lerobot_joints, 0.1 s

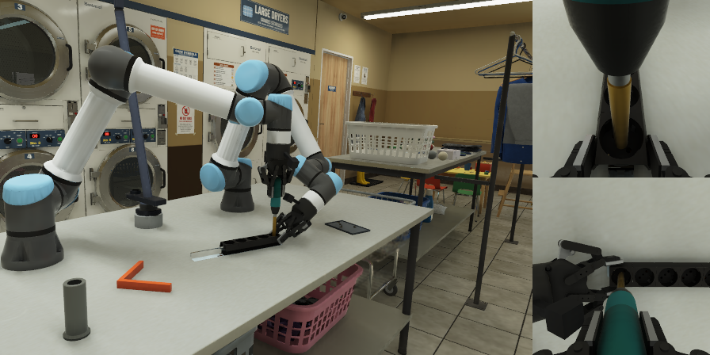R joints 43 29 76 105 89 61, 467 147 946, -1 0 -100, -32 -95 0, 32. L joints -8 23 125 115 43 49, 471 166 791, -26 -78 -58, -95 31 0, 45. Camera 1199 -854 1196, -60 78 -17, 79 62 4
{"right_j1.pos": 43.0, "right_j2.pos": 29.5, "right_j3.pos": 76.3, "right_j4.pos": 105.3, "right_j5.pos": 89.3, "right_j6.pos": 61.4, "right_grip.pos": 38, "left_j1.pos": -8.1, "left_j2.pos": 22.9, "left_j3.pos": 124.8, "left_j4.pos": 115.1, "left_j5.pos": 43.0, "left_j6.pos": 49.3, "left_grip.pos": 53}

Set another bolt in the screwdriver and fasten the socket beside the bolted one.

{"right_j1.pos": 43.0, "right_j2.pos": 29.0, "right_j3.pos": 75.6, "right_j4.pos": 104.3, "right_j5.pos": 89.4, "right_j6.pos": 61.5, "right_grip.pos": 26, "left_j1.pos": -8.1, "left_j2.pos": 22.9, "left_j3.pos": 124.9, "left_j4.pos": 115.3, "left_j5.pos": 42.9, "left_j6.pos": 49.2, "left_grip.pos": 49}
